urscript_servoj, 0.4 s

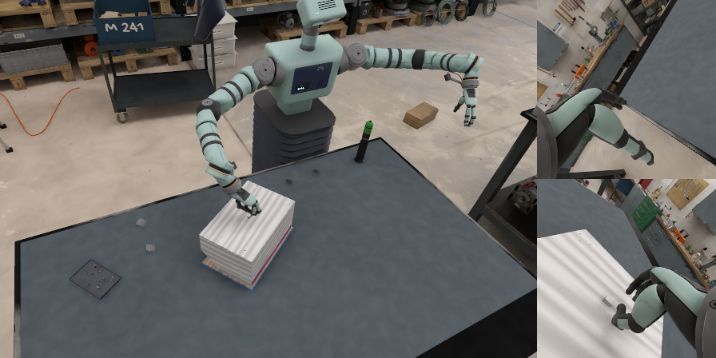R joints 51 76 -44 60 136 -73 -30, 546 -491 196, -4 3 -100, 80 60 -2, 11, tips 15 23 91, 14 57 91, 5 36 61. L joints 51 82 -20 83 117 -89 18, 540 444 356, 1 0 -100, -94 34 -1, 81, tips 13 10 103, 18 -89 104, 3 -90 105. Torso joints 265. Base. Camera 1306 -831 1151, -64 34 -69, 43 90 5
servoj([0.8890, 1.3325, -0.7718, 1.0501, 2.3688, -1.2808, -0.5260]) # right
rq_move(219) # right
set_thumb([0.015, 0.023, 0.091]) # right
set_index([0.014, 0.057, 0.091]) # right
set_middle([0.005, 0.036, 0.061]) # right
servoj([0.8880, 1.4275, -0.3558, 1.4522, 2.0449, -1.5525, 0.3151]) # left
rq_move(0) # left
set_thumb([0.013, 0.010, 0.103]) # left
set_index([0.018, -0.089, 0.104]) # left
set_middle([0.003, -0.090, 0.105]) # left
set_torso([0.265])
set_base([0.000, 0.000, 0.0000])

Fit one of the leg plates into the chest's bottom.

servoj([0.8959, 1.3280, -0.7721, 1.0390, 2.3684, -1.2893, -0.5268]) # right
rq_move(217) # right
set_index([0.015, 0.057, 0.091]) # right
set_middle([0.005, 0.037, 0.063]) # right
